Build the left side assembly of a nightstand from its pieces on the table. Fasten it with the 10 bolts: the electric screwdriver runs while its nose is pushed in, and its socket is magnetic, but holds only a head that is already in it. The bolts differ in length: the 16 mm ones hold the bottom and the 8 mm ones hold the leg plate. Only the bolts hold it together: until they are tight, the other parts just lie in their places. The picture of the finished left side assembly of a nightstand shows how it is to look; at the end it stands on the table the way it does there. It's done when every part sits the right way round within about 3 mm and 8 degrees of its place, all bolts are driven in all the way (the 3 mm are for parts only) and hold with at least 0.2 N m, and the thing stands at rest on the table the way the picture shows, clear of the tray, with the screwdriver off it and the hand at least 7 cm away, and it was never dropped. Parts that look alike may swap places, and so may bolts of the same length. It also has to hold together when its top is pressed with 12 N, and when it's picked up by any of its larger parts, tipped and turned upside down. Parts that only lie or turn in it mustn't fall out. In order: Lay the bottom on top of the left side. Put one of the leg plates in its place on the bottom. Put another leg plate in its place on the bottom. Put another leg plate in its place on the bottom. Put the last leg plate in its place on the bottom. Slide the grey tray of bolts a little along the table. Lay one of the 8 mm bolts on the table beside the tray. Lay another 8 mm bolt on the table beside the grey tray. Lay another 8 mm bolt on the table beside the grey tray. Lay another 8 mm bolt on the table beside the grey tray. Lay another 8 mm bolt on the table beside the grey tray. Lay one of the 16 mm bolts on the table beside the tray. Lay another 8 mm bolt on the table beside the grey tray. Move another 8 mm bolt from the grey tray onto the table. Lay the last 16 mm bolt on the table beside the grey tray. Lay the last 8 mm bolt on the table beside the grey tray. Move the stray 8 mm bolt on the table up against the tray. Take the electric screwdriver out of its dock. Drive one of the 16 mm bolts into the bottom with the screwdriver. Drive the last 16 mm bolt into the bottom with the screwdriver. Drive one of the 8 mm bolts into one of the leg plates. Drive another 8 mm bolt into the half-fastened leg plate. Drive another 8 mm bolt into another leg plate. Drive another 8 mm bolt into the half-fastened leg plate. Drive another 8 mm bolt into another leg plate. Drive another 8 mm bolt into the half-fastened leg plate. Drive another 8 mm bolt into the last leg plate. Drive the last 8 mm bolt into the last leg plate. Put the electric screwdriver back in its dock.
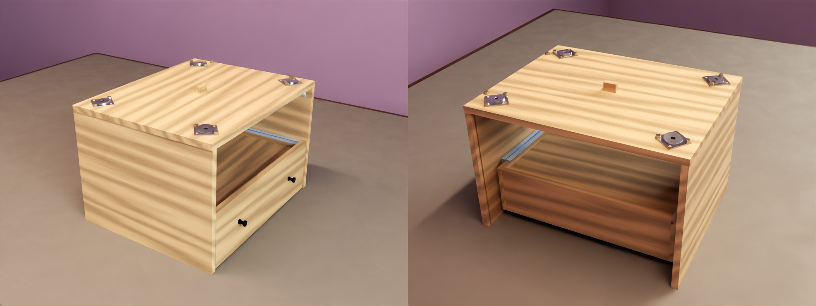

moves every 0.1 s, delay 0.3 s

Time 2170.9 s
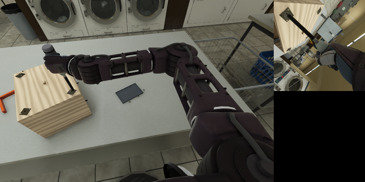C551 R427571350458510590411513457000t529553586i516530559m505529559r493526555l482525553e532560331 E474551

hold
R500499498r499510490
hold
hold
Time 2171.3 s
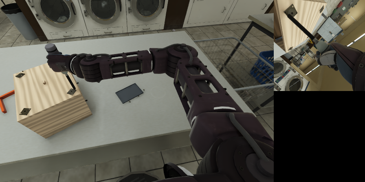C551 R427573353458509590411513457000t529553586i516530559m505529559r493526555l482525553e532561330 E474551

Rr498510491
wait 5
R500500498
hold
R500501499
Rr499510490
R499501498m500510492
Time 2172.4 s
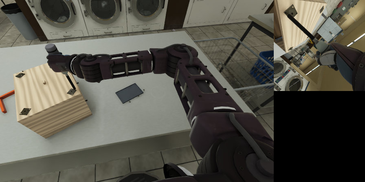C551 R427573353458509590411513457000t529553586i516530559m505529559r492526555l482525553e532561331 E474551

R499501498
Ri502509487
R500502498
hold
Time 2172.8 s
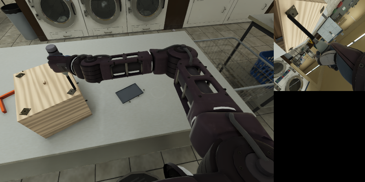C551 R427573353458509590411513457000t529553586i516530559m505529559r492525555l482525553e532561330 E474551

R499499499i501509487m500509491l501509486
R499496499
hold
Rl500509486
hold
